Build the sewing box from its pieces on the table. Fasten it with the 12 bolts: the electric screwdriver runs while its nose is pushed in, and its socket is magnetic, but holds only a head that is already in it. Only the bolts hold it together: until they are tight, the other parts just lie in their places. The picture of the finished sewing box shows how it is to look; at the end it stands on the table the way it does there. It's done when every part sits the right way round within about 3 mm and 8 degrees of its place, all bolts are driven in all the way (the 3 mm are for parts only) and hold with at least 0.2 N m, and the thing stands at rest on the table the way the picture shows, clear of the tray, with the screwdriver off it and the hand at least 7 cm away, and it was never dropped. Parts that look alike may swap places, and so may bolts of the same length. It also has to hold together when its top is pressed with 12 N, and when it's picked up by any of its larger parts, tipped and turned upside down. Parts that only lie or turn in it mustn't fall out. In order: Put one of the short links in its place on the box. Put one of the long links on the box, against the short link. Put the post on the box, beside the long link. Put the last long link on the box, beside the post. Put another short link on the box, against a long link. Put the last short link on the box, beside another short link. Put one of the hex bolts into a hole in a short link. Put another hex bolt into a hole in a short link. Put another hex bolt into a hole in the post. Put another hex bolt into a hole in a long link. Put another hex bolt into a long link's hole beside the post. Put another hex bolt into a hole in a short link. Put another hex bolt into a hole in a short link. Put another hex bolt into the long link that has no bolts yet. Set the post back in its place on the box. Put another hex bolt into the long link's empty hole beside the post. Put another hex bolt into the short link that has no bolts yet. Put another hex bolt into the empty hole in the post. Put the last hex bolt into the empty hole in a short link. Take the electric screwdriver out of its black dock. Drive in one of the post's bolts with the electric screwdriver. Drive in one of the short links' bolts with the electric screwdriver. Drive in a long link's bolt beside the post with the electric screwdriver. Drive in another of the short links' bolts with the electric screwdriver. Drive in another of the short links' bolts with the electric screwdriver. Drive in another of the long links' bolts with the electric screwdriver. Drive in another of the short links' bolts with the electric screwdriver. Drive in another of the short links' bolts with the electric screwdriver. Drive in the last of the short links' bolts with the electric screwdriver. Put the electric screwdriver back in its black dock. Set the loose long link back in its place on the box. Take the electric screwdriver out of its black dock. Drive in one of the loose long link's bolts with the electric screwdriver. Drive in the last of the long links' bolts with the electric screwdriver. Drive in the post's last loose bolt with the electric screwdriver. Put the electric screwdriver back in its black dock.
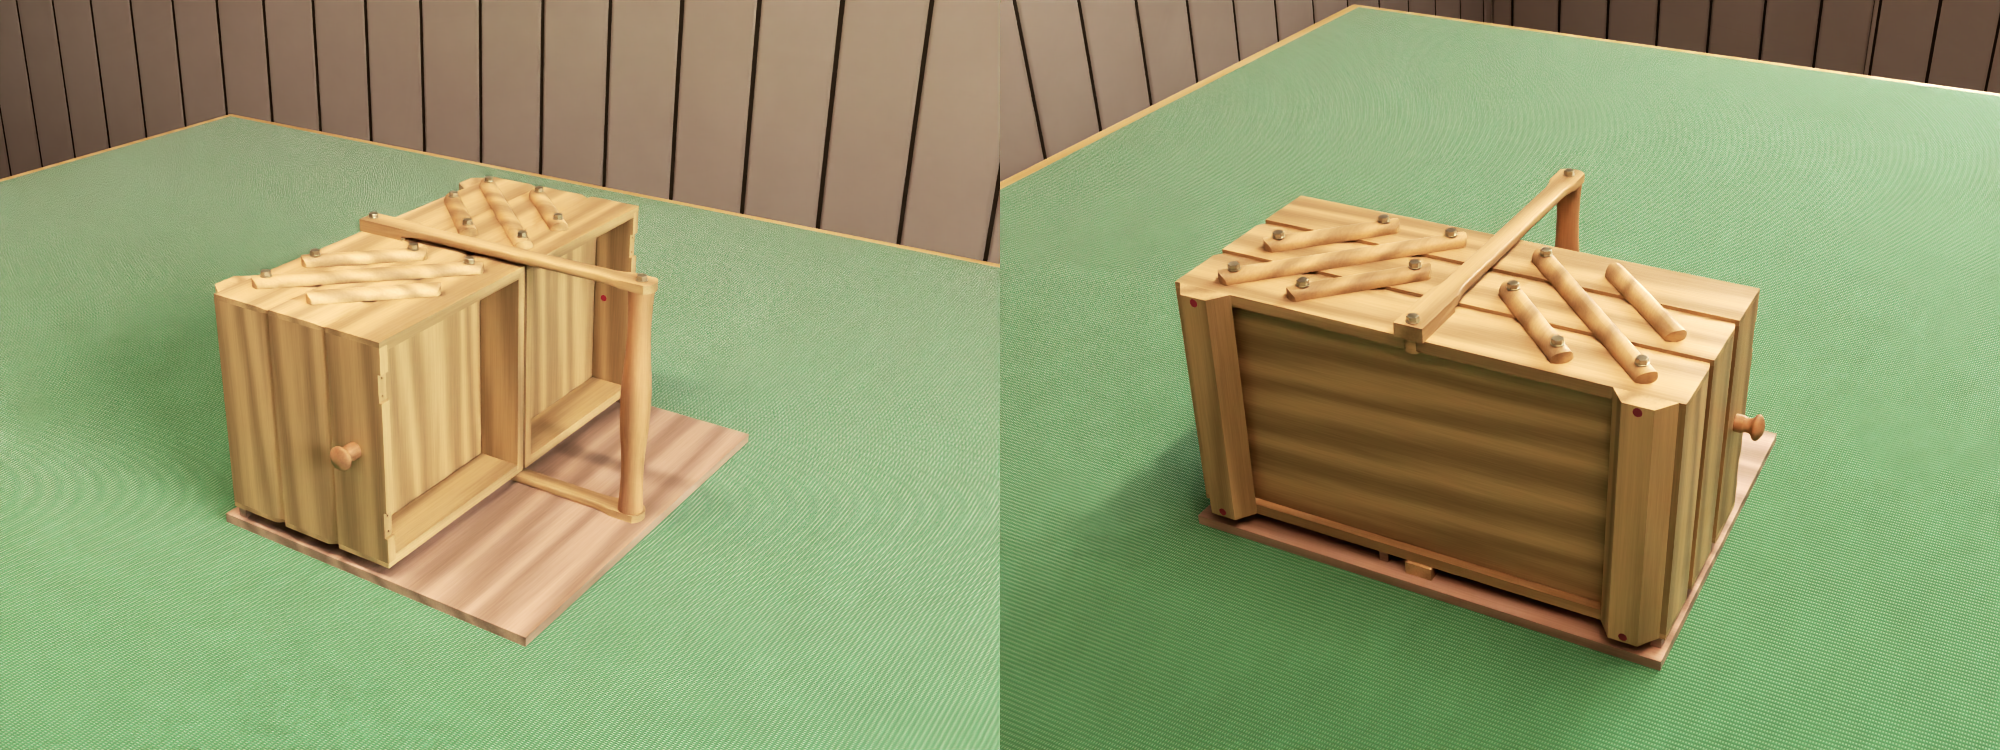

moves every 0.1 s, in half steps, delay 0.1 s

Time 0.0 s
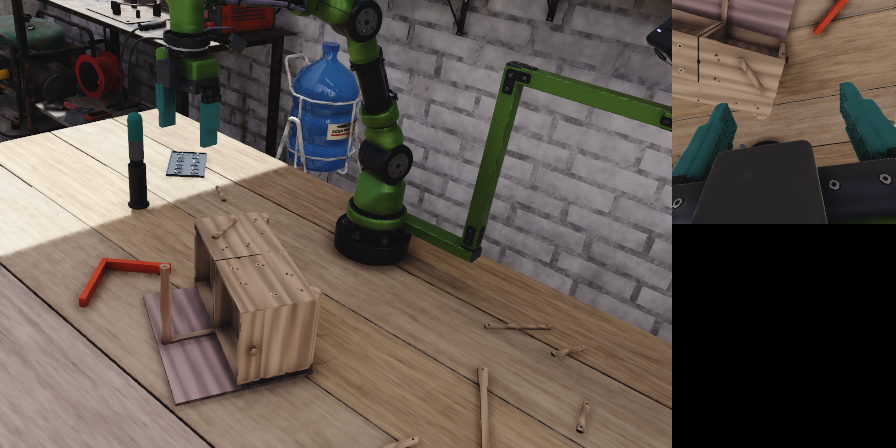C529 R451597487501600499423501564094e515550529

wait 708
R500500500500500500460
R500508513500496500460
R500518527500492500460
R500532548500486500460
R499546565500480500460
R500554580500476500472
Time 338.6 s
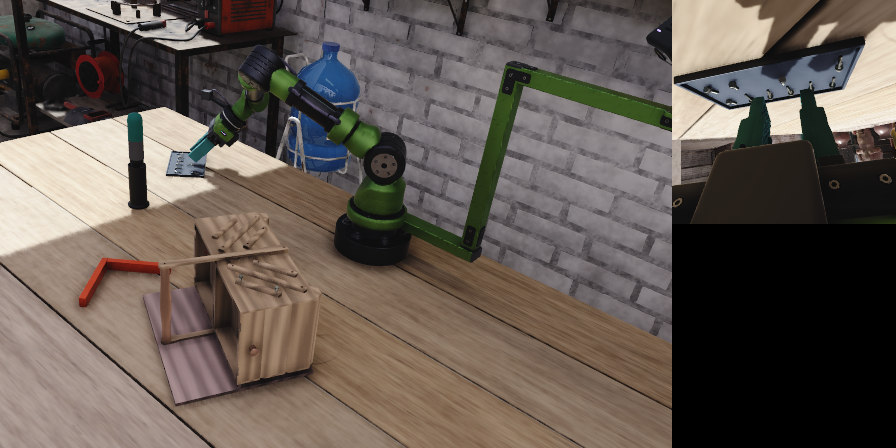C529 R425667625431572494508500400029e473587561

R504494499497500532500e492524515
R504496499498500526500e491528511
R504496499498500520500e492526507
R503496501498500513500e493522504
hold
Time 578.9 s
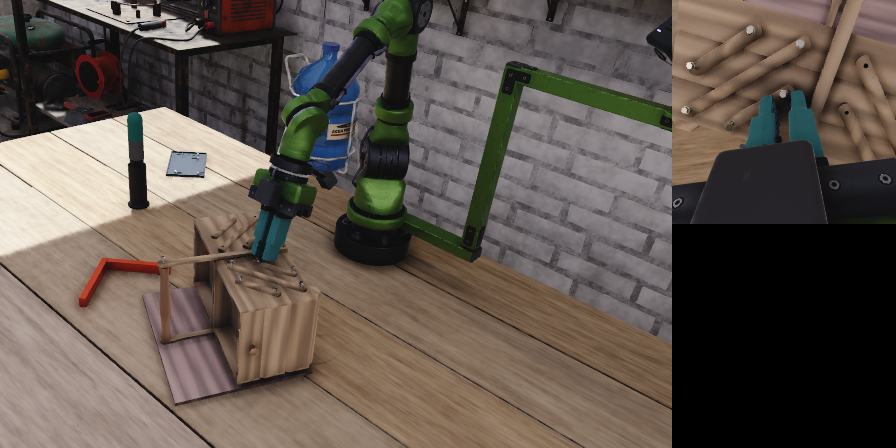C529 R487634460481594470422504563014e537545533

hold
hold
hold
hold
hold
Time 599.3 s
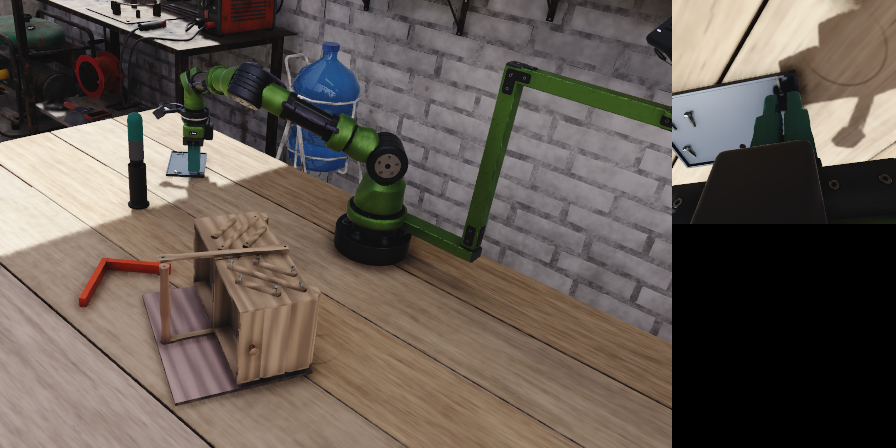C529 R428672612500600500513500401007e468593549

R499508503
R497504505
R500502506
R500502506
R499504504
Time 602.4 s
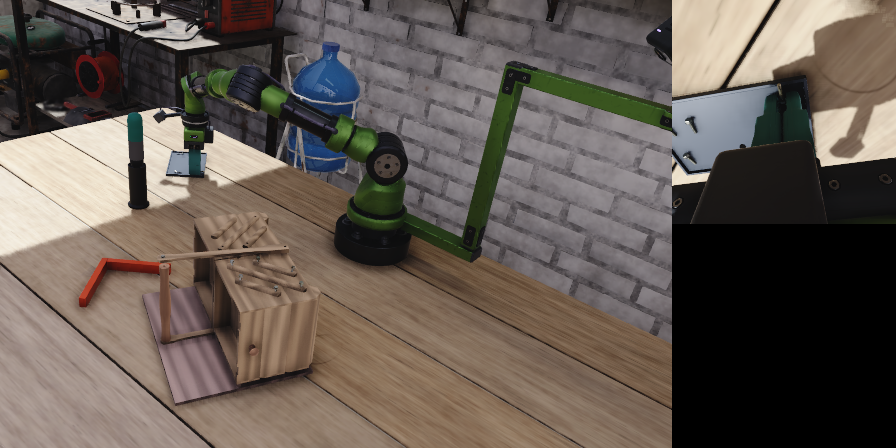C529 R428675614500600500513500401006e468595551

R501486502500482500500
R500492500500474500500e503494501
R500496500500468500500
R500498500500464500500
R498498501500464500500
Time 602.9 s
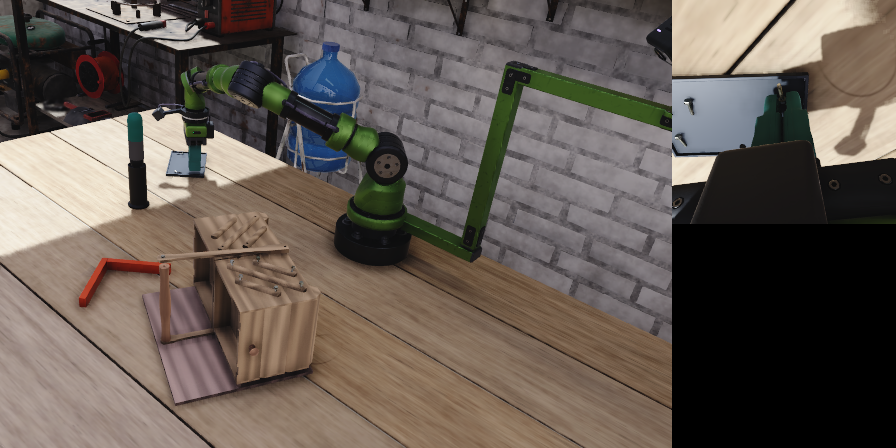C529 R428672614500600500531500405006e469592551

R498498501500464500500
R500500500500464500500
R500500500500462500500
R500500500500462500500
R500500500500464500500
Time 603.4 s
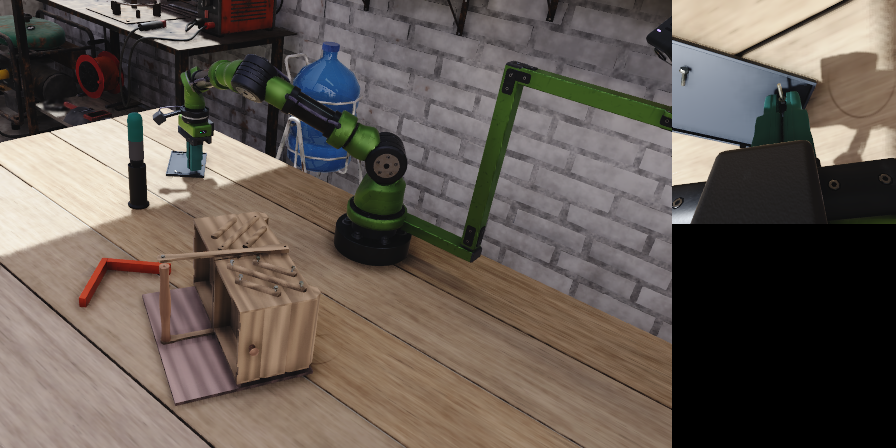C529 R428672614499600500561500421006e470590553

R501500502500464500500
R499500503500464500500
R498500501500464500500
R500500500500464500500
R500500500500462500500
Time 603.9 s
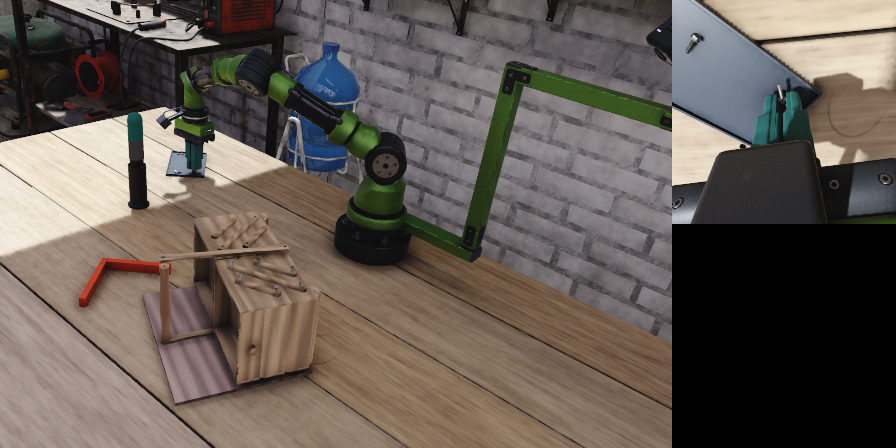C529 R428672614499600500584501446006e472587556

R500500500500462500500
R498500501500464500500
R500500500500464500500
R500500500500464500500e501500502
R500502500500468500500e496506495
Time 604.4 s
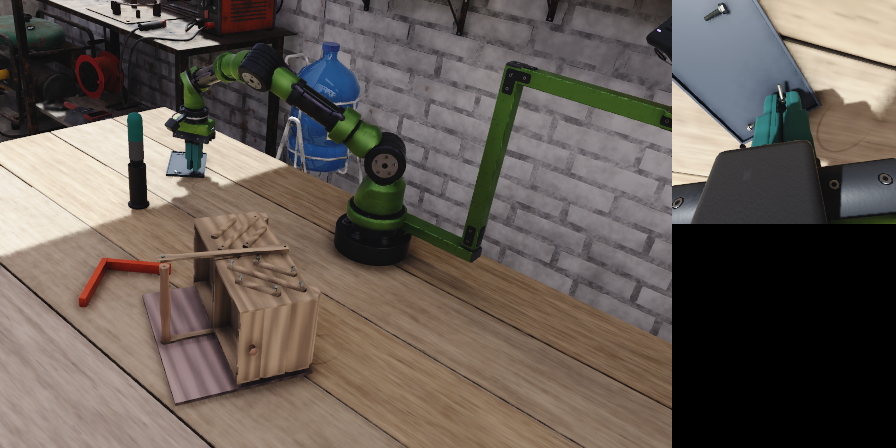C529 R428672614499600500598501478006e473585558

R500504500500472500500
R500506500500478500500
R500506500500484500500
R500508500500490500500
R500512500
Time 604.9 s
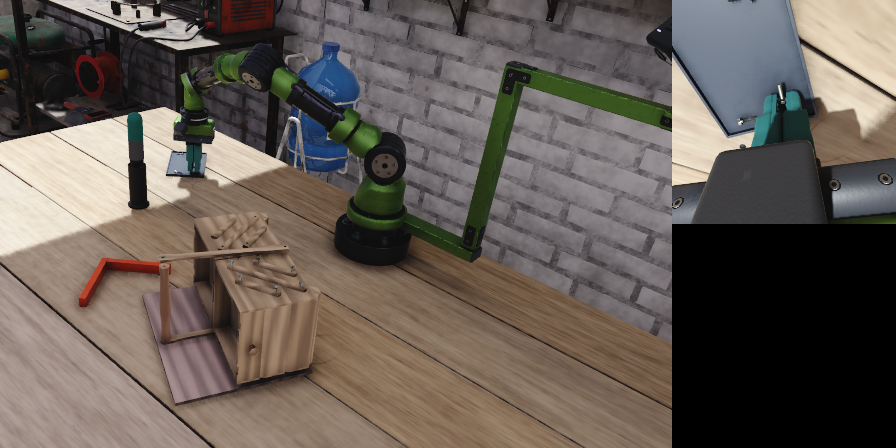C529 R428673614499600500600501502006e473586558

R500512500
R500506500
R500502500
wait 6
R500500500500500500514
R500500500500500500506
hold
hold
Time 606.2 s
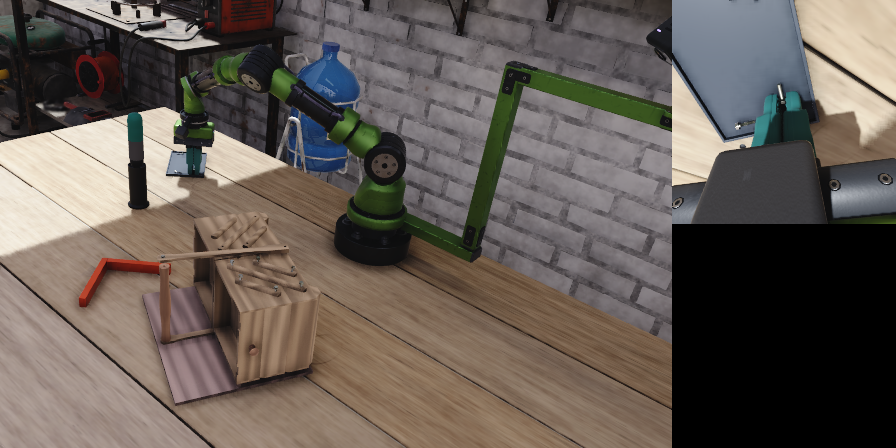C529 R428675614499600500600501504006e472586558

hold
hold
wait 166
R500496500500498500517
R502480499499496498500
R506464498503492495500
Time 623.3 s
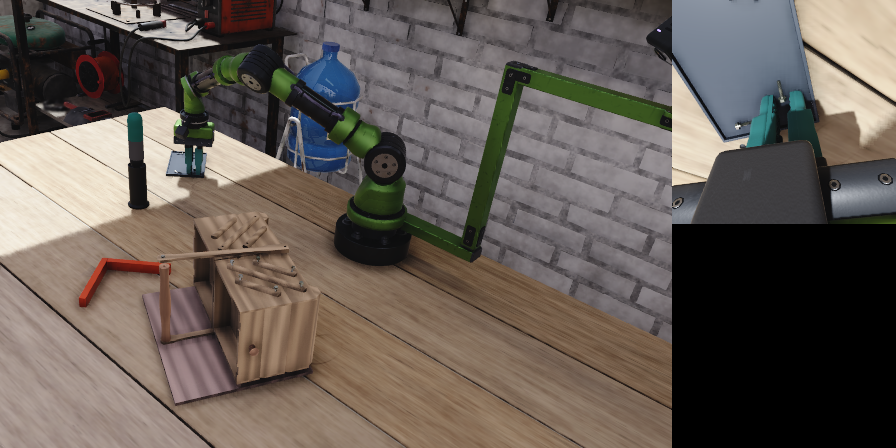C529 R428675614499600500600501504012e472586558

R511452495507484489500
R518446490510476484500e508480470
R522442491511472482500
R525440492511470482500
R525440492509468481500
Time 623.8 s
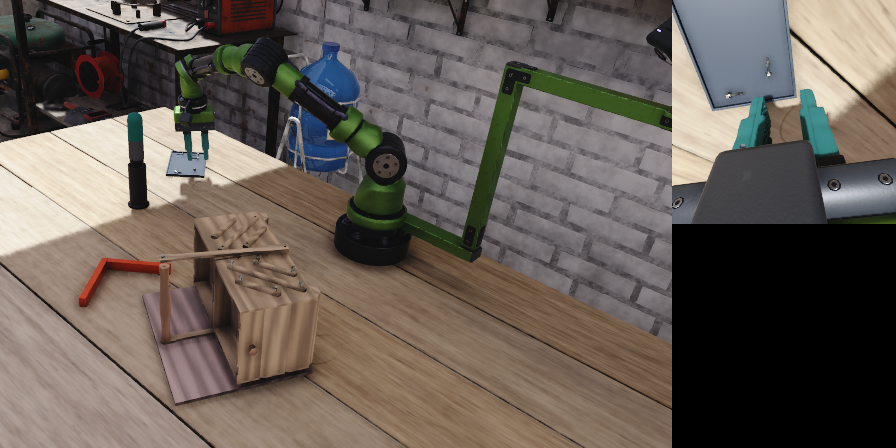C529 R432662613509599507597490520029e475581553

R524442490509468481500
R522446491509468481500
R520446492508468479500
R521444493508468479500
R523442493507468481500
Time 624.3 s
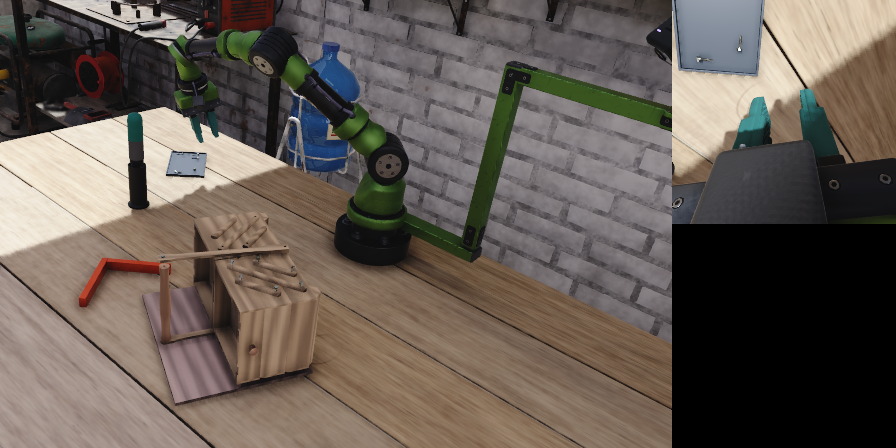C529 R438647610522596520584471546029e479574546

R524442490507468481500
R522442489506468479500
R522444489504470478500
R520446490502470479500
R520446492500468479500
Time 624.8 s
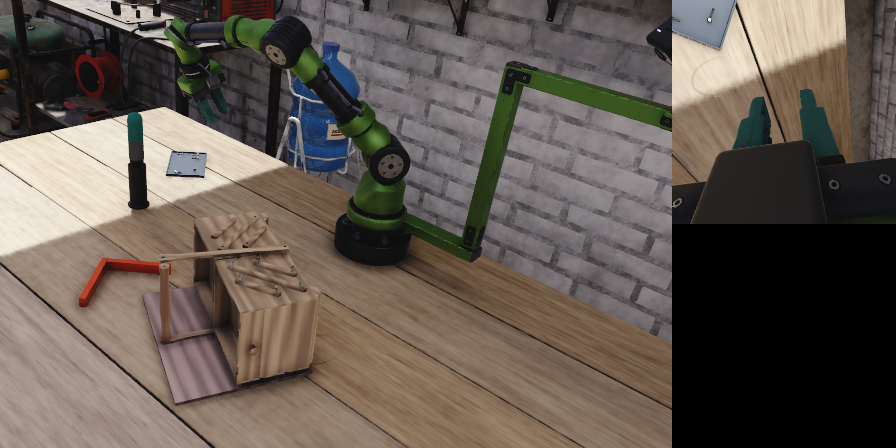C529 R444631608531589533560455566029e486567541

R520446492502468479500
R519446494504468478500
R517448493504468480500
R519448492505468482500
R519450492507468481500
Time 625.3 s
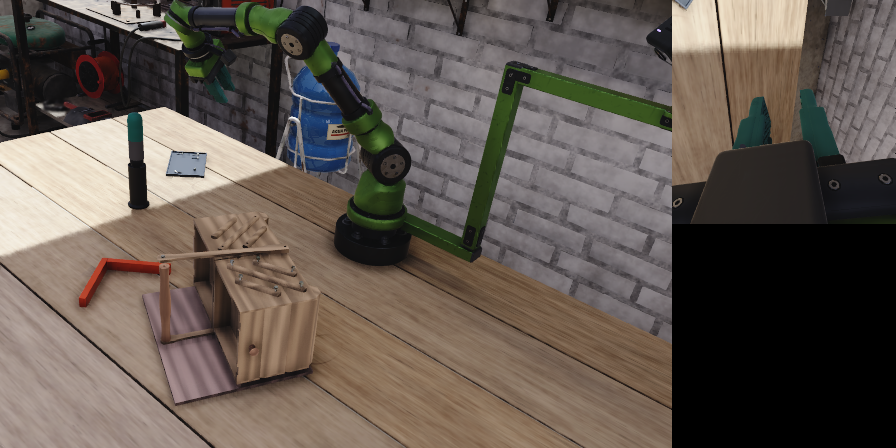C529 R449617606535582545528445578029e493561537

R518450490509468481500
R513464490506468479500
R500496494502470479500
R489528499500470479500
R485544505500468479500
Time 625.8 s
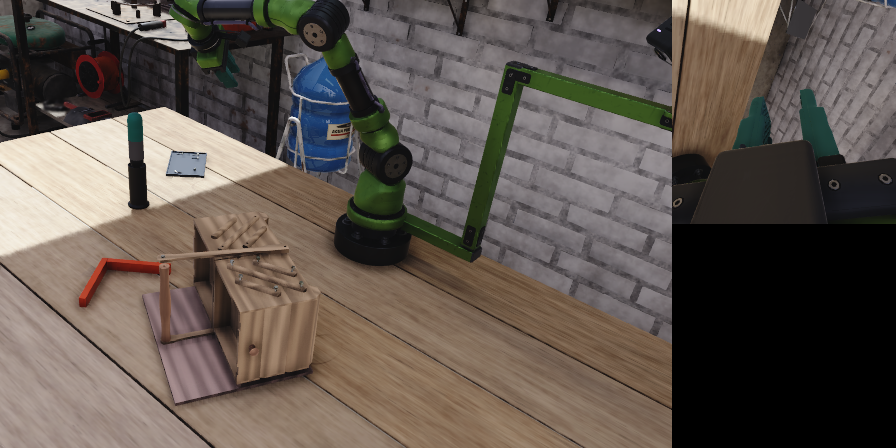C529 R452607604533573559494439579029e501556533

R481548508500468479500
R480548510502470479500
R482546510502470479500
R482546510502468479500
R480546510504468478500
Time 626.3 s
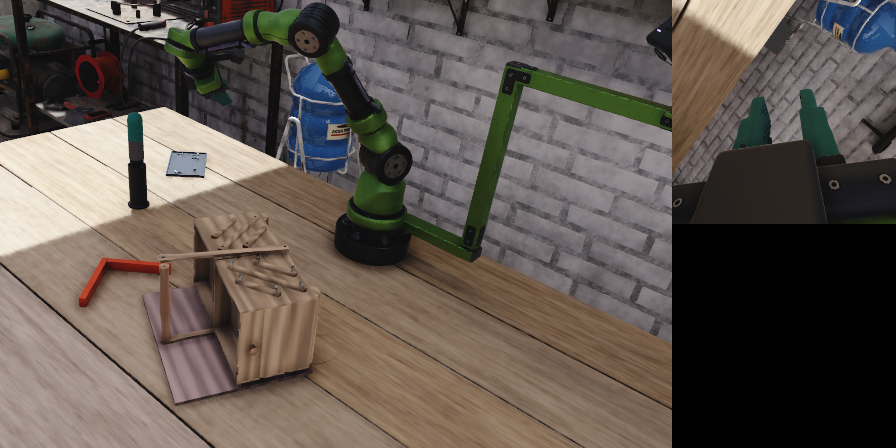C529 R448620606529566569460443572029e497559531

R480546510506468479500
R480548510506468479500e481520485
R481550512504468480500
R481550512504470480500
R480550510504470478500
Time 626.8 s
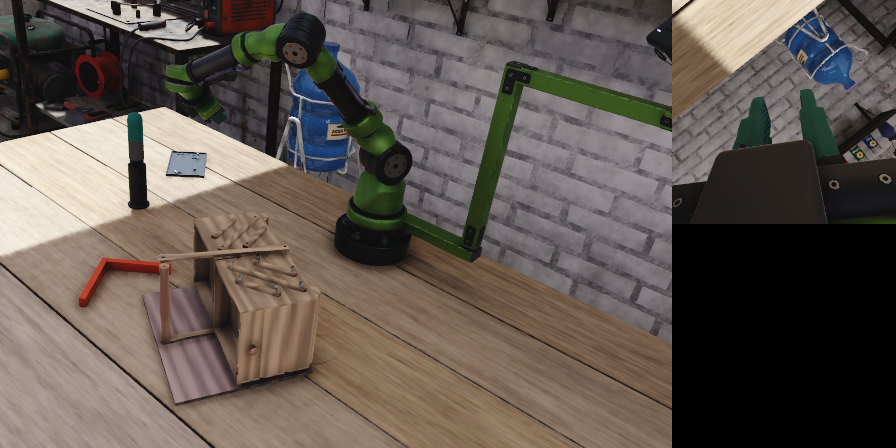C529 R443632609519558579430452553029e492564529

R478550509504470478500
R480548510504470478500
R480548510504470478500
R480548508501470477500
R480548508501470477500
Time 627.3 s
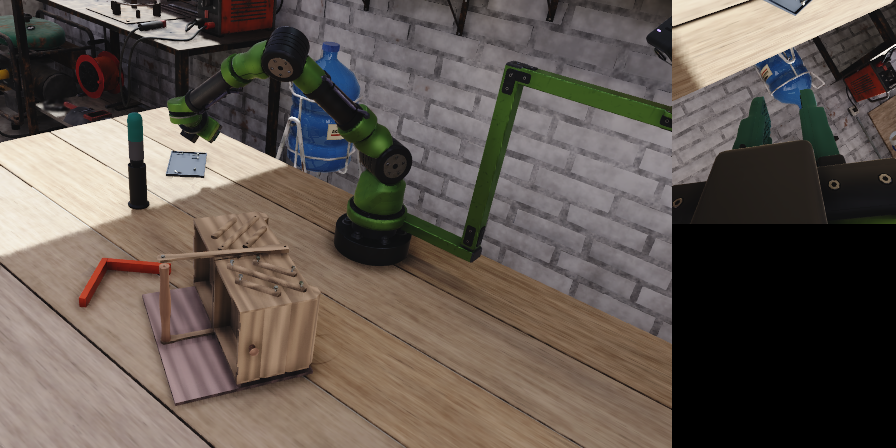C529 R437646612508552585410467529029e485570527

R480548508503470476500
R479548507504470478500
R479548507504470478500
R481546506504472480500
R483538507503476482500
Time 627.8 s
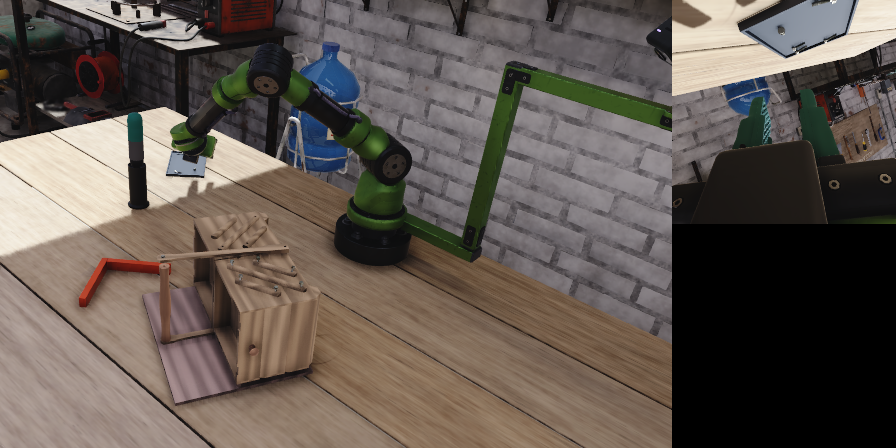C529 R431659614495550587401487502029e479579526

R487528506502482487500
R491520505501488491500
R494512502502492493500
hold
R499502498500498500500
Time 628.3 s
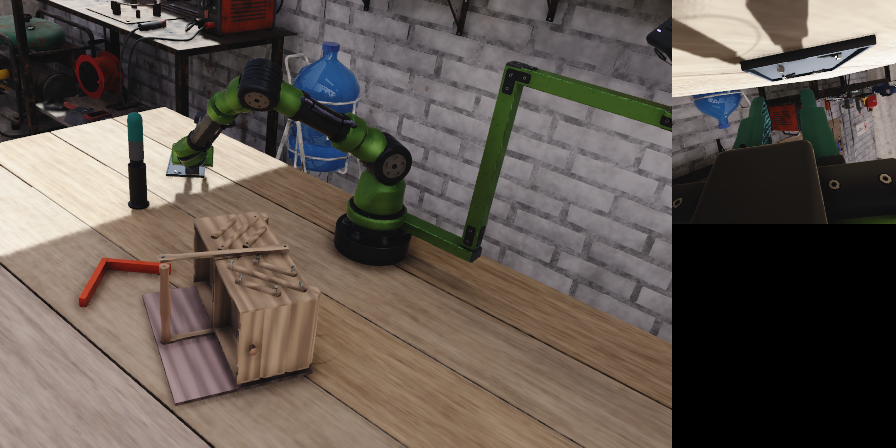C529 R428666616488548587401499487029e476585525

R499500498
R500500500
hold
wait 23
R499502503500502500483
R497508505500506500500
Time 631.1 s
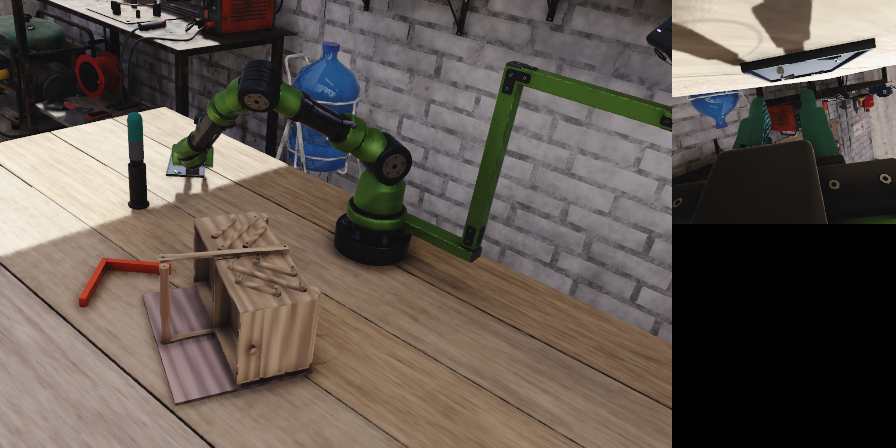C529 R428666615487548587401499486029e476585525

R498514507500512500500
R497516509500514500500
R499516509500510500500
R499512509500506500500
R500512506
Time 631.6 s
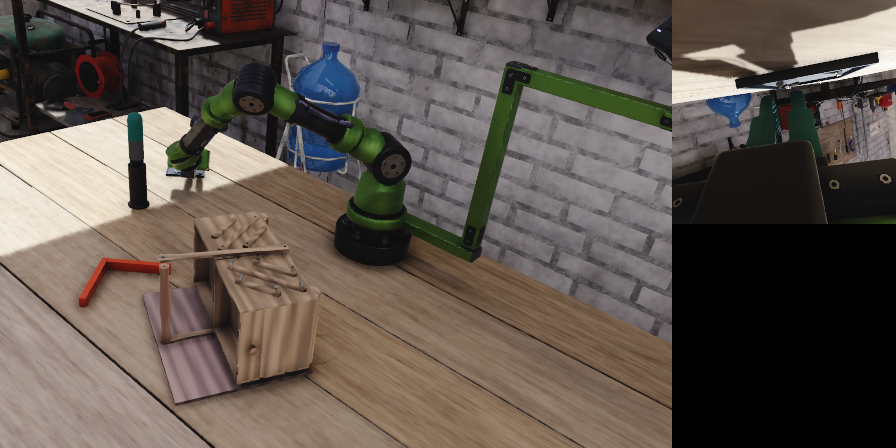C529 R428669617495548587400499495012e473588529

R499510504500502500500
R501510504
R499508504
R499506504
R499506503500500500488
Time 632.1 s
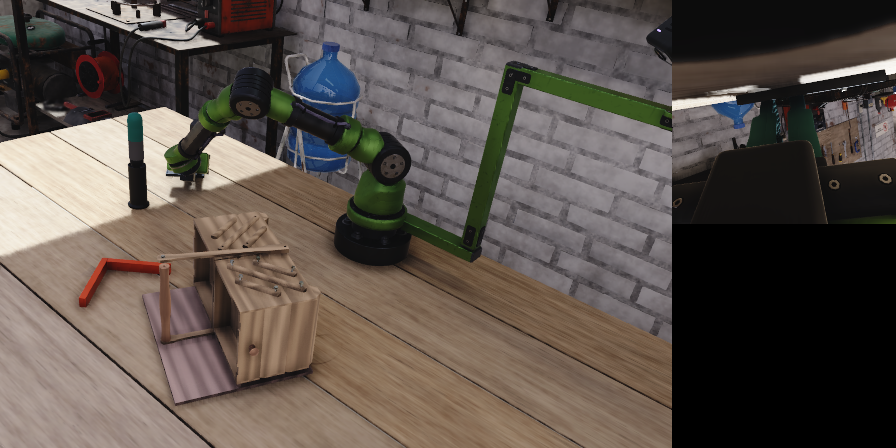C529 R428672619497548588400499497012e471590530

hold
hold
hold
hold
hold
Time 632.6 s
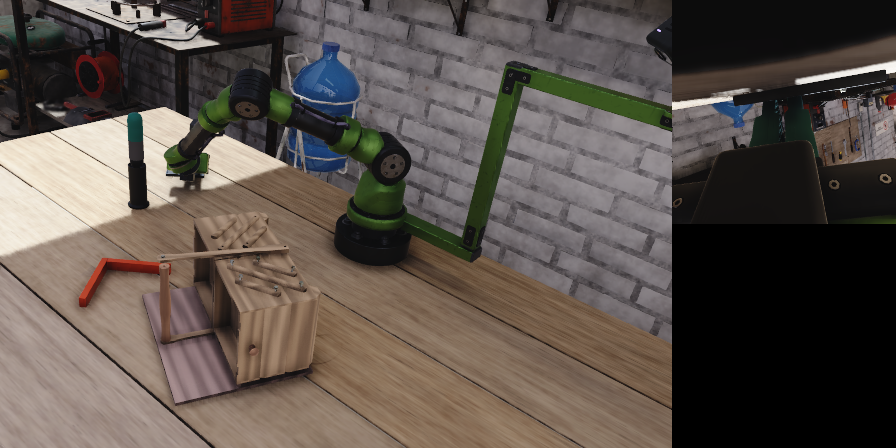C529 R427672619497548588400499497006e471591530

hold
hold
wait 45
R501496497
R501478497
R508460479492498500500
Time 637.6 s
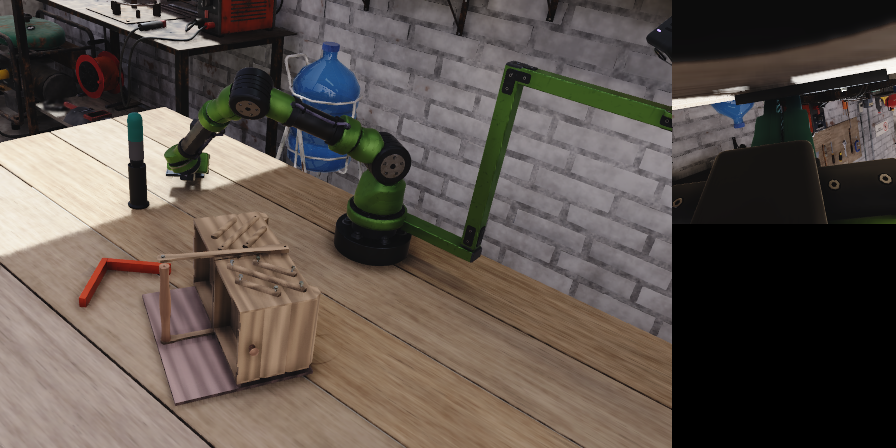C529 R428671619497548588400499497006e471590530

R521454447481498500500
R533456423474500498500
R538458413470500497500
R539460408468500497500
R540460406468500497500
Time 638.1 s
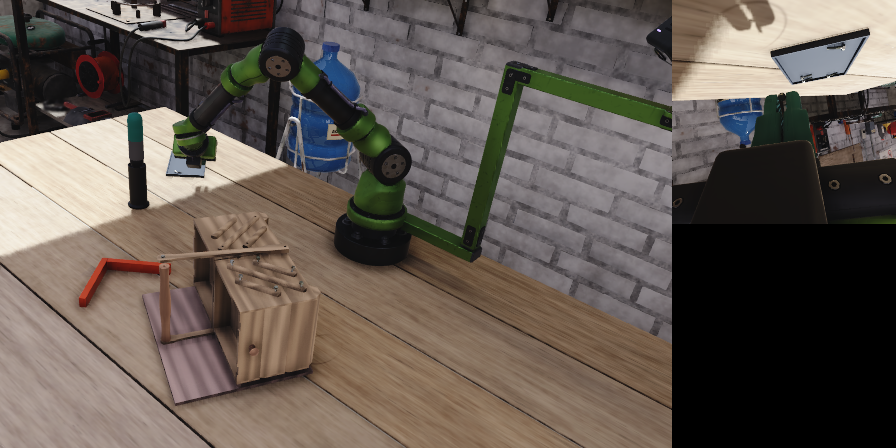C529 R435659602496565576400499495006e484571530

R539462402468500497500
R536462399468498497500
R536462399468498497500
R536460401466500498500
R537462405466500498500
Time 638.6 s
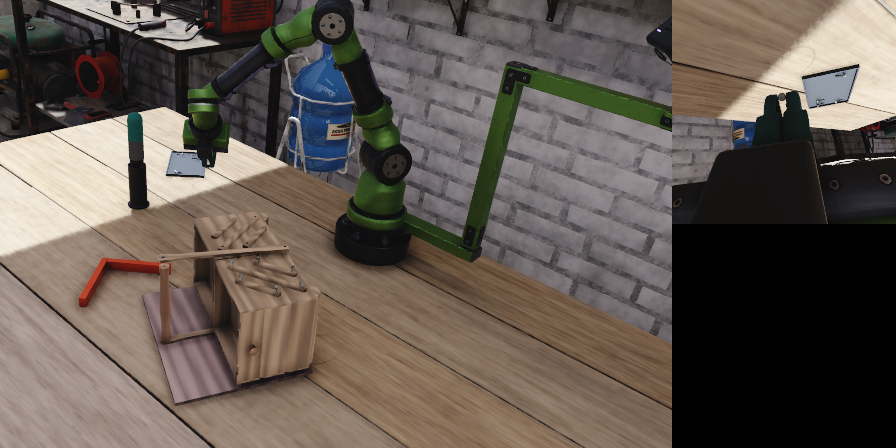C529 R445649576496584554400499494006e506553535

R539462404468500497500
R541464403467500496500
R540462400467500496500
R540460400467498496500
R542456399466498498500
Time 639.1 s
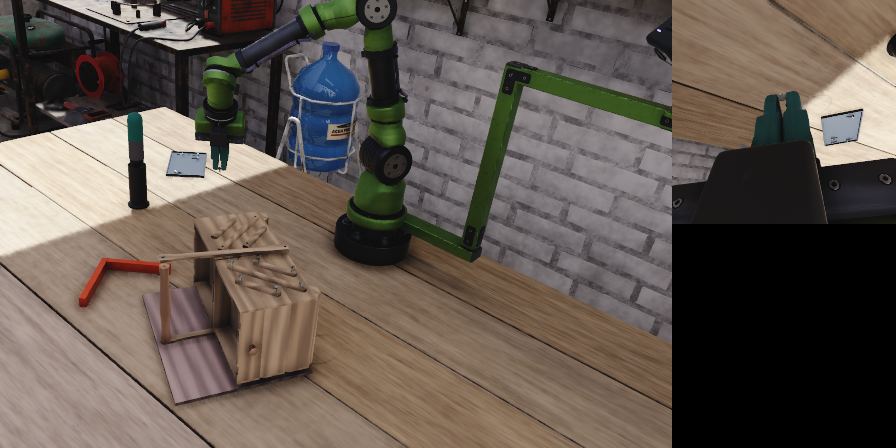C529 R455639550497596527400499493006e523546541

R544456398466500498500
R543458396467500496500
R543458396467498496500
R544458398465498496500
R544462398465500496500
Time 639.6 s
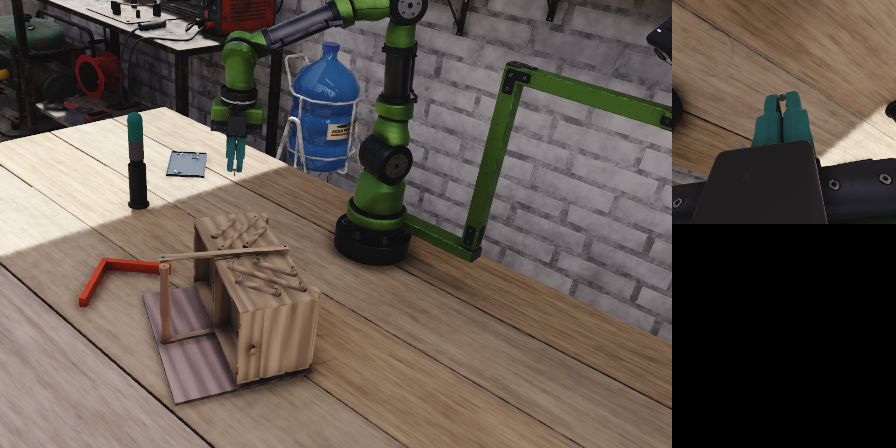C529 R467627523499600498400499492006e537544546

R541468397465500496500
R540484406467500496500
R536508422470498497500
R528526443477500499500
R519536467487500500500
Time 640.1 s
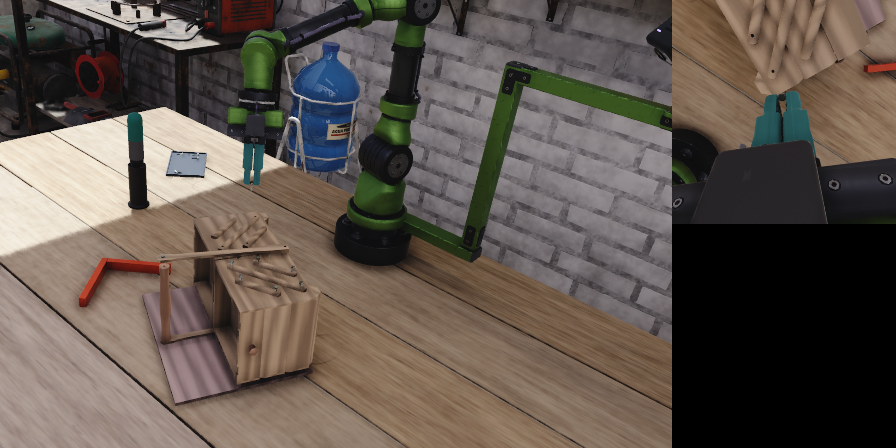C529 R477624500502595469400499491006e543544549

R508536485494500500500
R503532495
R501522502
hold
hold
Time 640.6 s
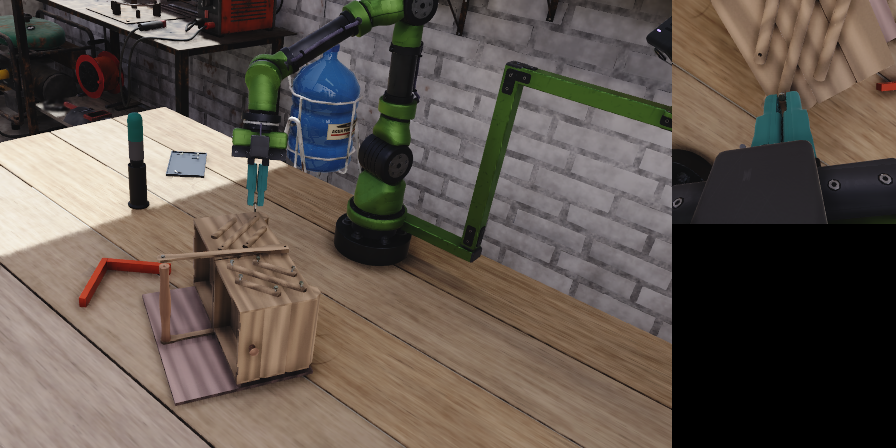C529 R479631497502594465400499491006e541544548

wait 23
R500502500
R500506500
R500508500
R499506498
R499504498
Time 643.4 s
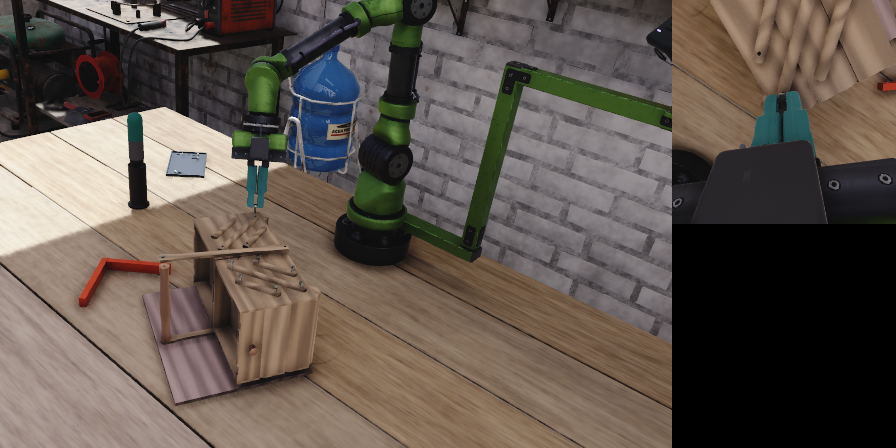C529 R479632497502594465400499491006e541544547

R500504500
R501504502
R501504502
R500502500
hold
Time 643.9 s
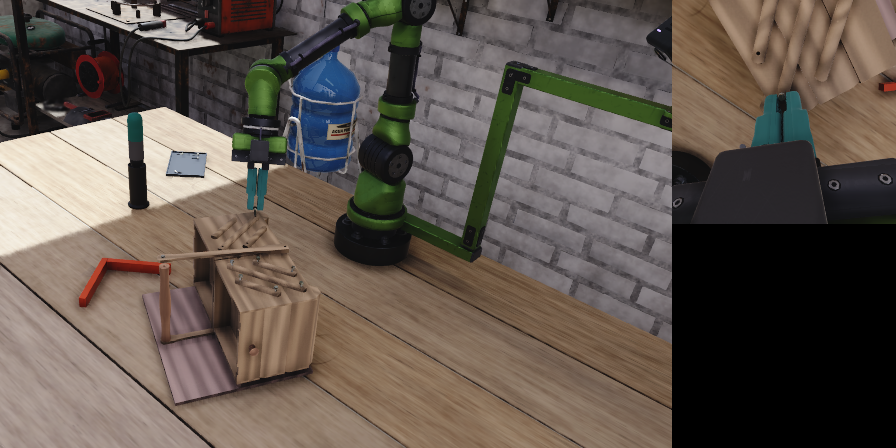C529 R479633497502594465400499491006e540544547

R500502500
R500504500
R500504500
R500504500
hold
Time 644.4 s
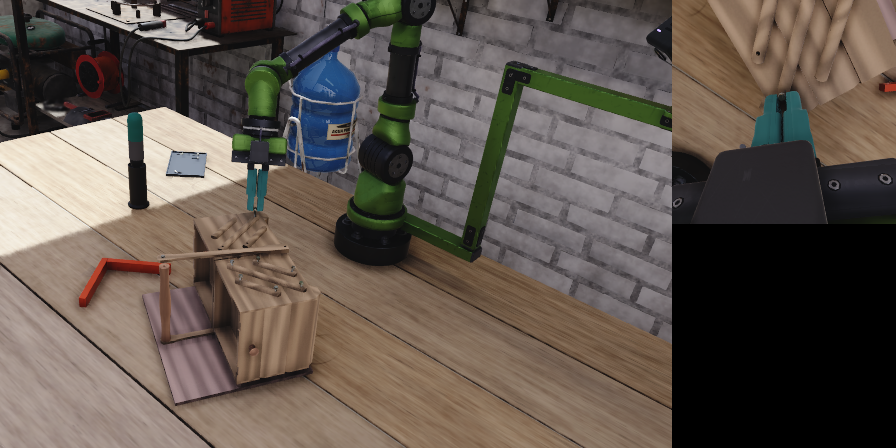C529 R479634497502594465400499491006e540544547

hold
hold
hold
hold
hold
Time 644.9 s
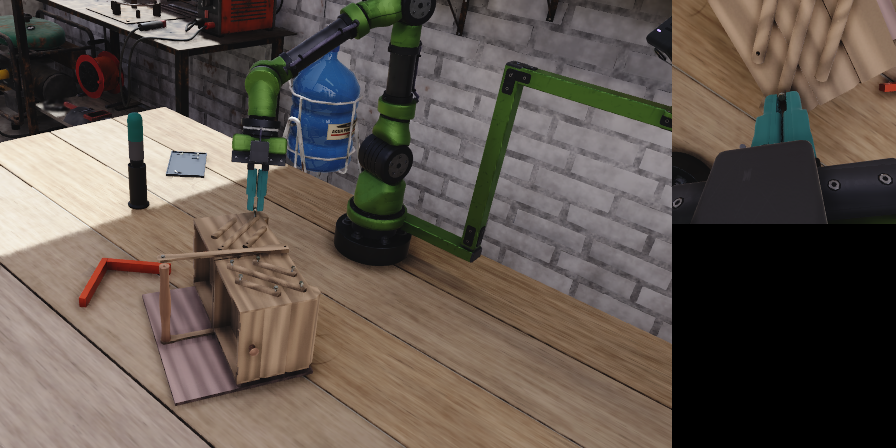C529 R479634497502594465400499491006e540544547

hold
hold
hold
hold
hold
